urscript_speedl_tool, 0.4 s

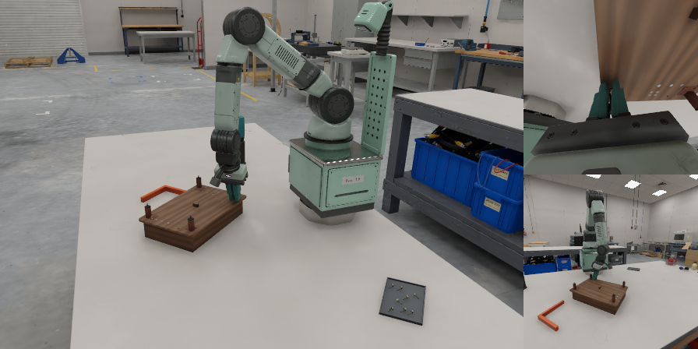R -85 578 1241, 9 95 30, -96 0 28, 10. Camera 659, 0 37 93, 100 -1 0

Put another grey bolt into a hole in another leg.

speedl(in_tool([0.008, -0.005, -0.049, 0.00, 0.00, 0.00]), a=5)
rq_move(228)
